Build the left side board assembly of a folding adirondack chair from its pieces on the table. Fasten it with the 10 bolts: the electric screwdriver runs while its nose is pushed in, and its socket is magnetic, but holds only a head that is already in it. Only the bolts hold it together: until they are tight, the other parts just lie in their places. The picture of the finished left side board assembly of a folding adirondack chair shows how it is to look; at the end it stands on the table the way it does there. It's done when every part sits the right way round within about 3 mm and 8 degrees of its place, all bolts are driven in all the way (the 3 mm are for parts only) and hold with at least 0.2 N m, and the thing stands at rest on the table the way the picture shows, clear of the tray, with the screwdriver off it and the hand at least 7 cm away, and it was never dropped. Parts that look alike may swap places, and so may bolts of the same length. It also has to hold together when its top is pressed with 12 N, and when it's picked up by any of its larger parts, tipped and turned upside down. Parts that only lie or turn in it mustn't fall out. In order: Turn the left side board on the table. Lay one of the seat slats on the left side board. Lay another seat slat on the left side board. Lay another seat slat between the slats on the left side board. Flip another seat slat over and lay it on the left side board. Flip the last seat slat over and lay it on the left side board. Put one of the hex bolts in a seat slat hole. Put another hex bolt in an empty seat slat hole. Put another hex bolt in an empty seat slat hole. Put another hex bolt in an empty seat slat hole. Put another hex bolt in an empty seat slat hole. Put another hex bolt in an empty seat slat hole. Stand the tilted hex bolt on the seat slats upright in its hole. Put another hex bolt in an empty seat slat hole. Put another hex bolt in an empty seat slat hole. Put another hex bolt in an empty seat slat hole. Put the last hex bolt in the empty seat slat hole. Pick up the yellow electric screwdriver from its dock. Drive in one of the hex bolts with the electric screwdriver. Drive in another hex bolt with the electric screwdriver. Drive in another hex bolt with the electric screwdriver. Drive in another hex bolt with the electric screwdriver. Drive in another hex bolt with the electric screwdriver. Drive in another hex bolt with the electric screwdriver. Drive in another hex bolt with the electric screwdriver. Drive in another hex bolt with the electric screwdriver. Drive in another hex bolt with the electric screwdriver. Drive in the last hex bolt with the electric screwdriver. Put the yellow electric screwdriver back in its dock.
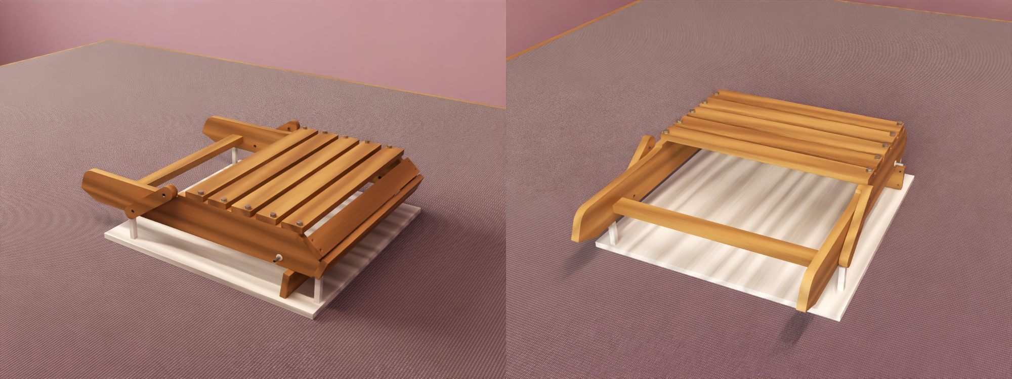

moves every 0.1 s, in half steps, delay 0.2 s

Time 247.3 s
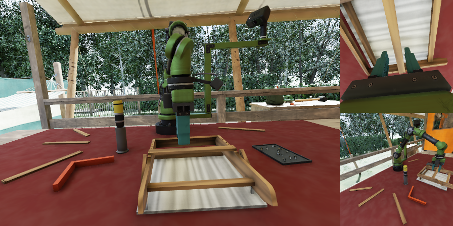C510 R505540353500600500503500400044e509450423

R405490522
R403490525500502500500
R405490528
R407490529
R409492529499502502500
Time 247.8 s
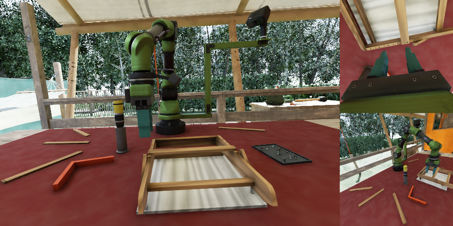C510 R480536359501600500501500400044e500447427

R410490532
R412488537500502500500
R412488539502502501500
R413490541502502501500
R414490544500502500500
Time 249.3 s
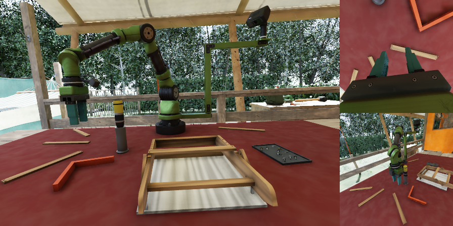C510 R412534397500600500496500400044e475447434

R433508571500502500500
R434506573
R435508576499502502500
R440510575
R449508567502502501500
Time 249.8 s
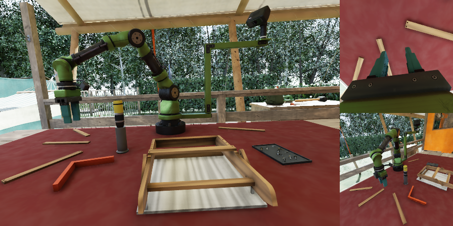C510 R396536414501600500495500400044e464450437

R461506555
R473504538
R483502520
R493500508
hold
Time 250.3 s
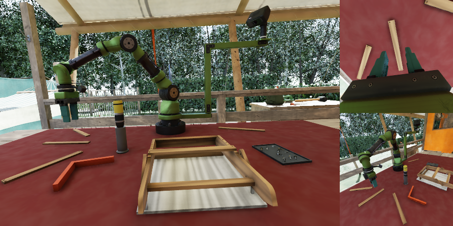C510 R383538431501600500493500400044e455453441

hold
hold
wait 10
R498506499
R494516500
R485532501
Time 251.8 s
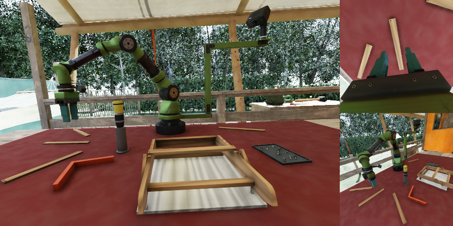C510 R383538432500600500493500400044e454453441

R479548501
R473562504
R469572505e462548481
R470572503
R476564503e471546480
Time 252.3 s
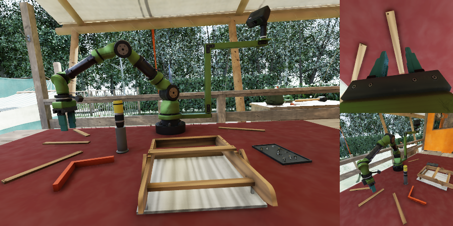C510 R378549432501600501493501400044e448459440

R484548503499502502500
R492532499
R496518499
R500512500
hold
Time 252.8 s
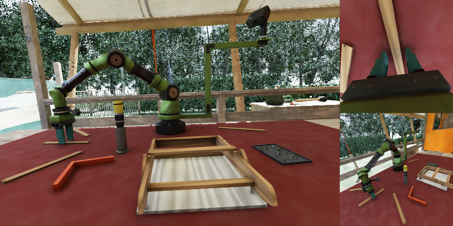C510 R373564433500600500493500400044e441470436

hold
R500500500500500500460
R500500500500500500460
R500500500500500500460
hold
R500500500500500500460
R500500500500500500473
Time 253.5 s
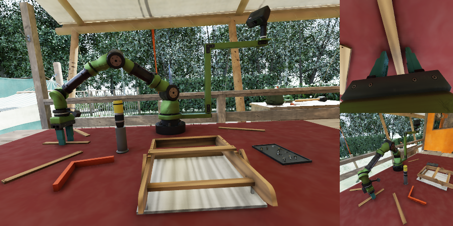C510 R373565433500600500493500400042e441471435

hold
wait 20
R500494500
R500488500500498500500
R509476497500492500500
R521464492500486500500
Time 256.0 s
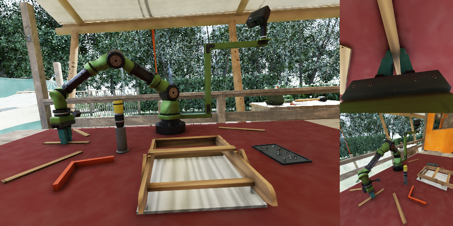C510 R373565433500600500493500400021e441471435

R537452485500476500500
R553444479500466500500
R566440477501456498500
R572440473501452498500
R575440470501450498500
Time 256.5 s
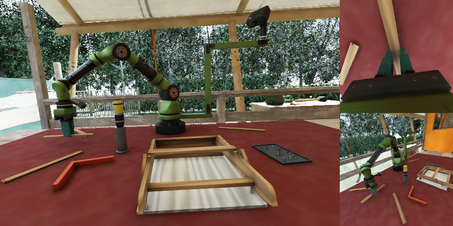C510 R379556431500600500507500400021e449461437

R577438470501448498500
R576438472501448498500
R576440472501450498500
R578440473501450498500
R578438473501450498500
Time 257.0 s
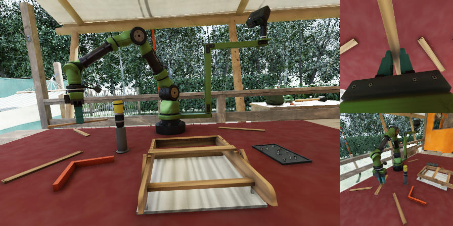C510 R400538422500600500555500416021e467445443

R576438472501450498500
R576438472500448500500
R579440471500448500500
R579444471501448498500
R581452470501446498500
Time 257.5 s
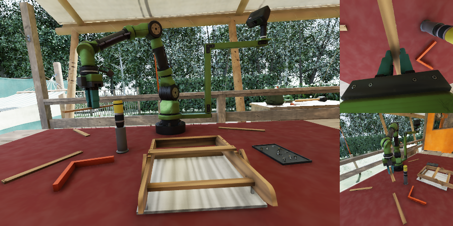C510 R421521415500600500587500451021e483437454

R584462468501446498500
R586476467500444500500
R588488468500442500500
R588494468501442498500
R586498467501442498500
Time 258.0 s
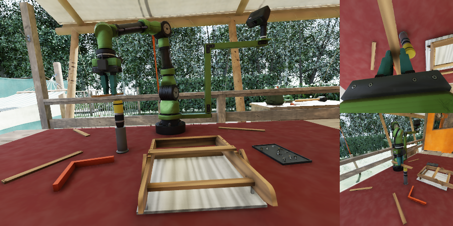C510 R444509406500600500600500501021e493435464

R587502465500442500500
R590502464500442500500
R589504466501442498500
R586508467501442498500
R584518466498442499500
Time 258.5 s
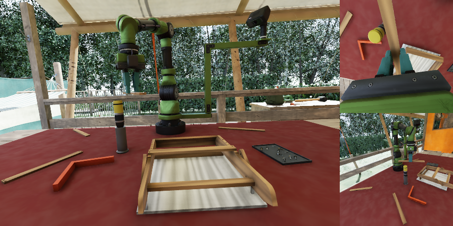C510 R468509397500600501584500553021e496434467

R582530468498444499500
R577546470500450500500
R572560473500454500500
R569568474499454497500
R567570475499456497500
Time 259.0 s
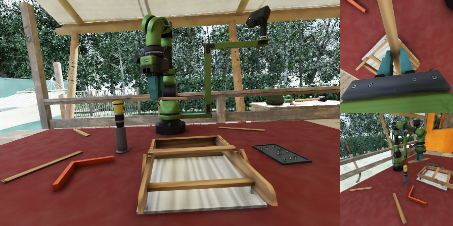C510 R490516388500600501546500589021e497435462

R562572478500460500500
R555570480500462500500
R543562484498470499500
R530552491498482499500
R516538495498490499500
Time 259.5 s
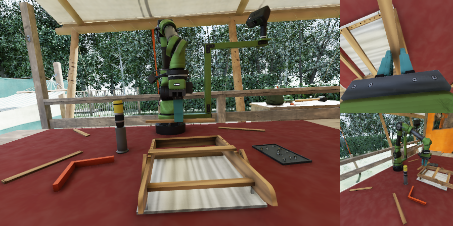C510 R508535381500600501507499600021e497438447

R505524497
R502512501
R500504500
hold
hold
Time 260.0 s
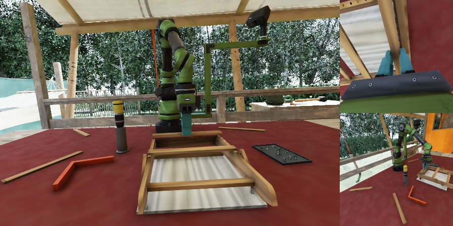C510 R512544380500600500497500600021e498440441

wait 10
R500504500
R497508501
R497512501
R498514499
R498510499
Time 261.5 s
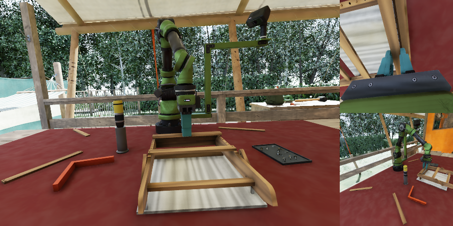C510 R512545380500600500497500600021e498440440

R500506500
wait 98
R500504500500498500515
R500504500500498500513
hold
hold
R500502500500500500500
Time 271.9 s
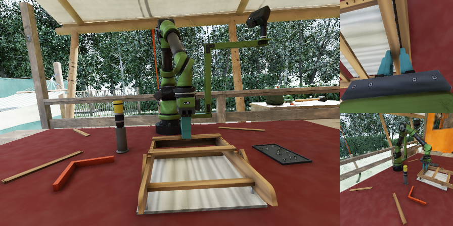C510 R512547380500600500497500600021e498440439

R500500500
R500498500
R500492500
R497480501500502500500
R492466506500506500500
R482456511501514498510
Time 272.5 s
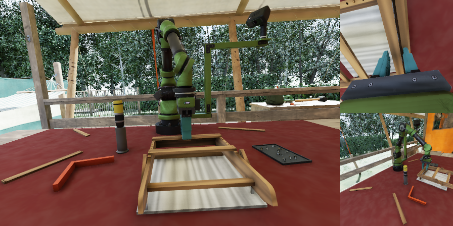C510 R512547380500600500497500600034e498440439

R466450521501526498500
R450446530501538498500
R439446539501550498500
R431448545501558498500
R428448546499560497500
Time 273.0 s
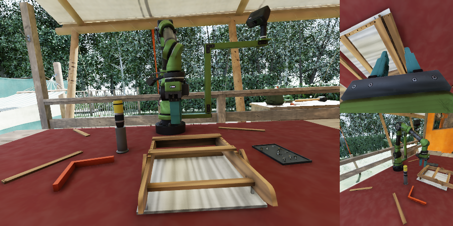C510 R503533386502600500521500598044e497436451

R426446546499560497500
R426446546499560497500
R426446546499560497500
R426450547501560498500
R424458547500560500500
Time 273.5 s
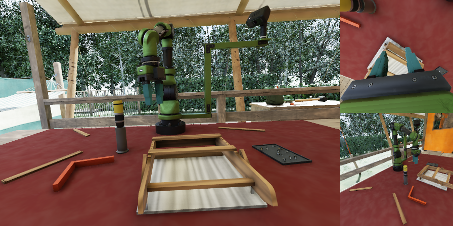C510 R483518398504600496570500571044e498434470

R419470547498564499500
R418482551496566499500
R418498553498566499500
R418512551497566501500
R418522551497566501500
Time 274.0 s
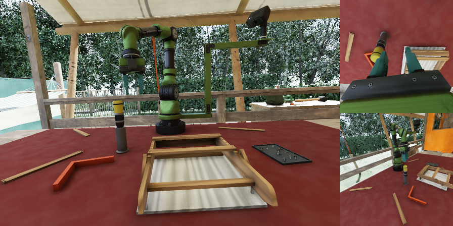C510 R462510412502600492598499519044e501435480

R418528553497566501500
R418532553497566501500
R416536553497568501500
R416538553497568503500
R416538553499568504500
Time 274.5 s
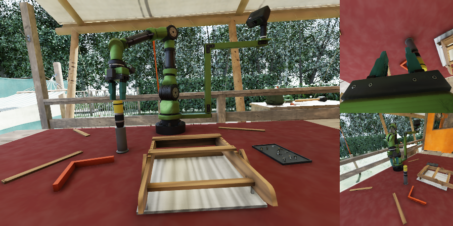C510 R442516425497599490593499463044e501435478

R416538553499570504500
R413538554499570504500
R413536554498568506500
R414536552498568506500
R416538553499570504500
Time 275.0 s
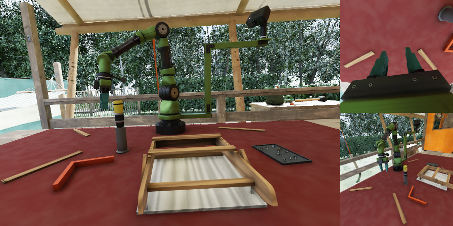C510 R417528441488599494544499410044e491435467

R416538553501570504500
R414538552501568504500
R414536550500566506500
R419536549503566505500
R424534547503562505500
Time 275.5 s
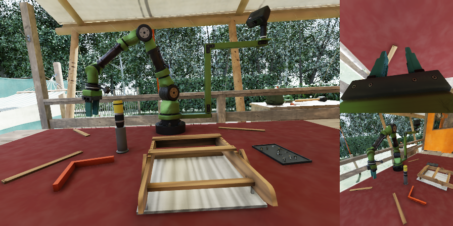C510 R394538456484599503480500402044e472440454

R433530537501552504500e435552460
R446524529501542504500
R465516516501526503500
R480508510502514501500
R491502503500506500500
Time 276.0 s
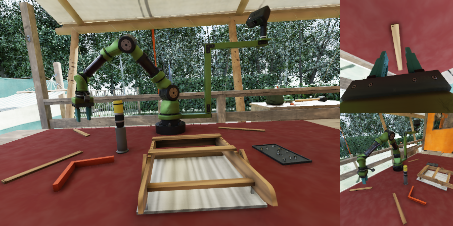C510 R377545467484598512438500422044e453453444

hold
hold
hold
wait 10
R497504503
R491510510e489512494
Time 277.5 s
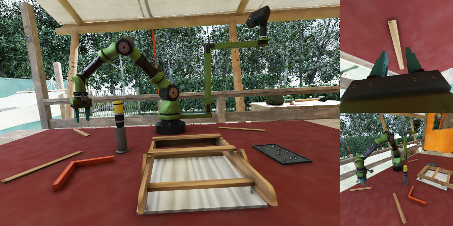C510 R374546468485598514433500426044e451455444

R479522519e477528488
R470532526e464540486
R462542534e455552490
R457550536e449562494
R462548534e456558498
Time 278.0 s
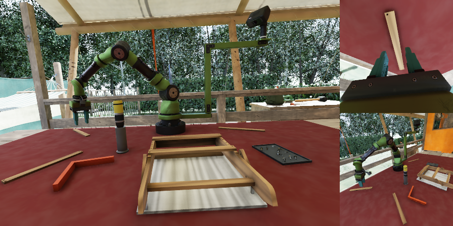C510 R369552473485598514433500426044e445461442

R472542527e466550500
R482534517
R491524510e487524496
R495514503
R498508499e499512489
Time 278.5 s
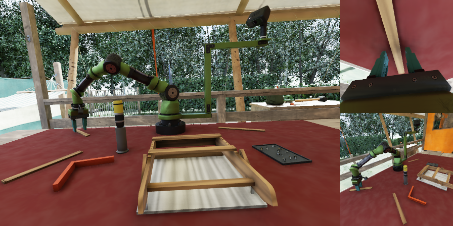C510 R361563480485598514433500426044e435475442

R500504500
hold
hold
R500500500499500502460
R500500500499500502460
R501500498500500500460
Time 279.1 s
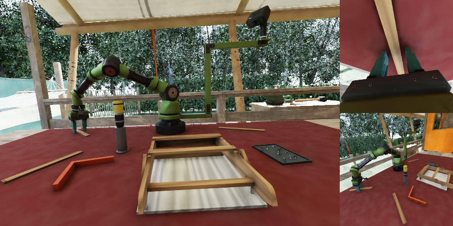C510 R361565480485598514433500426044e434478440

hold
R500500500500500500466
hold
hold
hold
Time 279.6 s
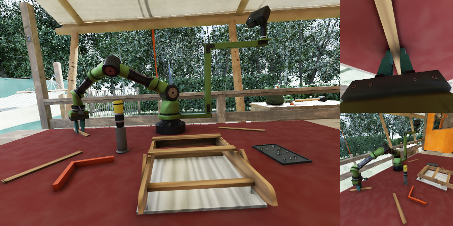C510 R361565480484598513433500426021e434478440

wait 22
R500494500
R501486496e504502489
R506478483500498500500
R510472468500496500500
R516470444500494500500
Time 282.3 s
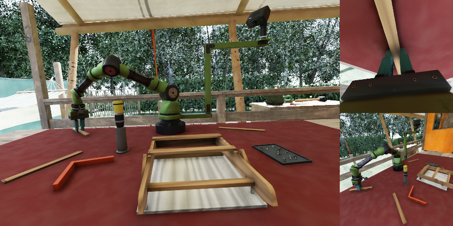C510 R361563480484598513433499426021e434478439

R523474423501492498500
R528476412501492498500
R532476407500492500500
R535478406500490500500
R537478405500490500500
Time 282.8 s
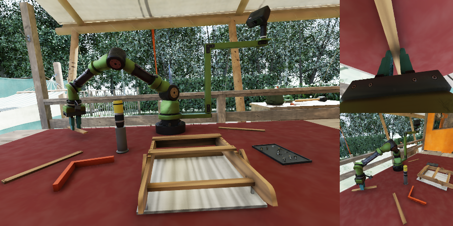C510 R367555461484598513438500422021e443472430

R540476408501490498500
R544478411501490498500e558486464
R547478414500490500500
R549478413500490500500
R551478415500488500500
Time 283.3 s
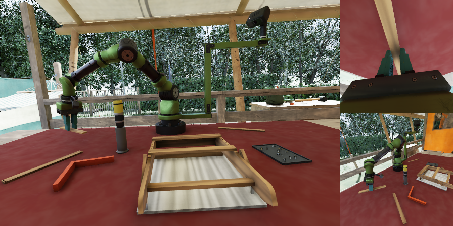C510 R378549435482598511446500416021e459466420

R554478419498488499500
R559476420499488497500
R564474420501490498500
R568474421500488500500
R570472426500488500500e565490494
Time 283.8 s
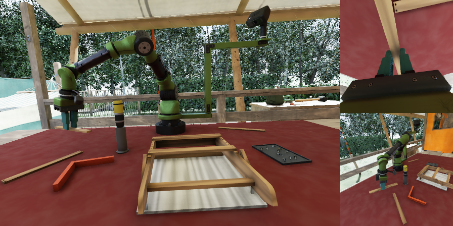C510 R393543413482598509455500411021e475461415

R573474431501488498500
R574474434501488498500
R577474437500488500500
R582476441500488500500
R587480446500488500500
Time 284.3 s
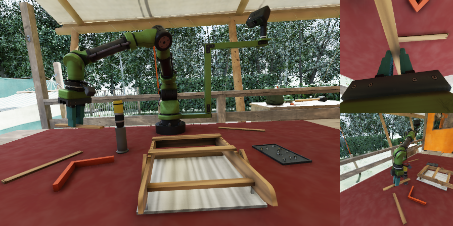C510 R413535393481598507466500406021e493458414

R588486451500488500500
R591494454501488498500
R594502457501490498500e557500512
R595508459500490500500
R596510462500488500500
